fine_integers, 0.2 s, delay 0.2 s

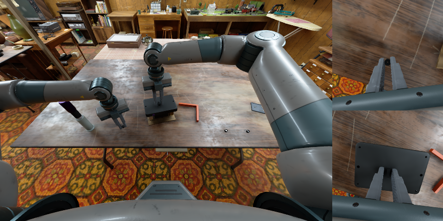R 557 41 886, 0 -1 -100, 25 -97 1, 20. L 465 245 799, 0 0 -100, 49 -87 0, 15. Base. Head 0 50. Camera 132 2 1330, 64 0 -77, 0 -100 0
55721,4139,88599,31047,3970,-39,1984,46513,24483,79909,30360,8020,4,1466,0,0,0,-11,8714

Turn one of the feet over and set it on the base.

55717,4139,88547,31048,3993,-57,1986,46574,24453,80642,30378,8032,-2,937,3,16,4,-8,8728
